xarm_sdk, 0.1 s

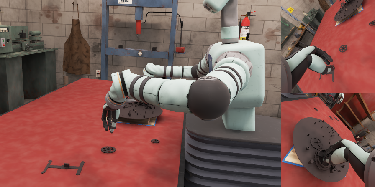R 439 -412 59, -1 4 -100, 34 94 3, 0, tips 13 35 104, 20 45 105, 5 43 105. L 443 275 153, 1 0 -100, -70 72 0, 10, tips 12 -28 104, 20 -50 105, 5 -50 105. Base. Camera 209 1106 501, 16 -96 -25, -98 -17 5
right.set_servo_cartesian([439.5, -412.3, 59.0, 178.2, -1.3, 160.3])
right.set_gripper_position(0)
right.move_thumb(12.8, 35.1, 104.0)
right.move_index(20.1, 45.4, 105.1)
right.move_middle(5.2, 43.2, 104.9)
left.set_servo_cartesian([442.9, 274.7, 153.5, -179.8, 0.4, -135.9])
left.set_gripper_position(102)
left.move_thumb(12.2, -27.9, 104.2)
left.move_index(19.7, -50.0, 104.8)
left.move_middle(5.5, -50.4, 104.8)
base.move(0.0, 0.0, 0.0)

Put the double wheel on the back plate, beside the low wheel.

right.set_servo_cartesian([438.9, -412.2, 58.0, 178.2, -1.3, 155.3])
right.move_thumb(12.8, 36.3, 104.3)
right.move_index(19.4, 45.3, 104.3)
right.move_middle(5.3, 43.5, 105.0)
left.set_servo_cartesian([442.8, 274.8, 153.4, -179.8, 0.4, -135.9])
left.set_gripper_position(101)
left.move_thumb(12.2, -28.0, 104.2)
left.move_index(19.7, -50.1, 104.8)
left.move_middle(5.5, -50.5, 104.8)
base.move(0.0, 0.1, 0.0)
